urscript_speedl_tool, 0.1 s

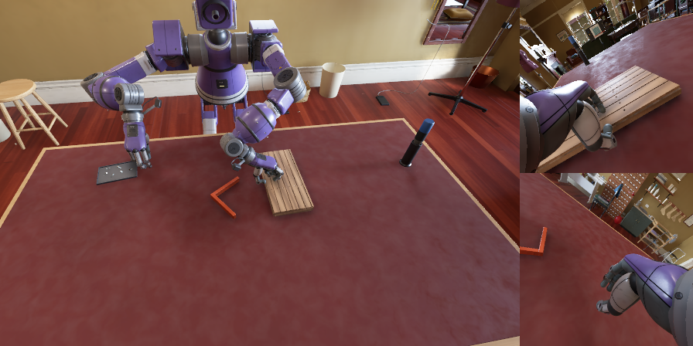R -380 648 661, 0 100 0, 13 0 -99, 27, tips 15 26 125, 24 68 126, 7 68 126, -10 40 66. L 50 769 673, 18 98 -10, -97 16 -16, 15, tips 17 -26 107, 17 -68 108, 6 -43 74, -10 -40 66. Base. Camera 789, 1 73 68, 100 -2 0

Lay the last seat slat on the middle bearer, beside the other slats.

speedl(in_tool([0.000, 0.000, 0.000, 0.00, 0.00, 0.00]), a=5) # right
rq_move(185) # right
set_thumb([0.000, 0.000, 0.000]) # right
set_index([0.000, 0.000, 0.000]) # right
set_middle([0.000, 0.000, 0.000]) # right
set_ring([0.000, 0.000, 0.000]) # right
speedl(in_tool([0.001, 0.015, -0.003, 0.00, 0.00, 0.00]), a=5) # left
rq_move(218) # left
set_thumb([0.000, 0.000, 0.000]) # left
set_index([0.000, 0.000, 0.000]) # left
set_middle([0.000, 0.000, 0.000]) # left
set_ring([0.000, 0.000, 0.000]) # left
set_base([0.000, 0.000, 0.00])
